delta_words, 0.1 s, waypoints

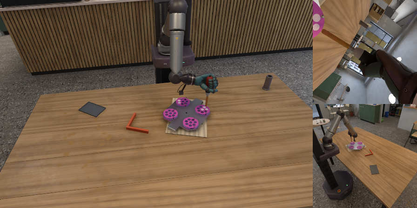R 299 674 943, 71 16 -69, 69 5 72, 0, tips 36 62 103, 20 35 72, 5 34 71, -9 31 65, -22 30 61. Base. Camera 877, -3 62 78, 100 4 0

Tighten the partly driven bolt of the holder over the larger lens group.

R left 3 down 4 near 22 tipleft 1t498502499i500511484m500509487r499510485l502510489 B500500500
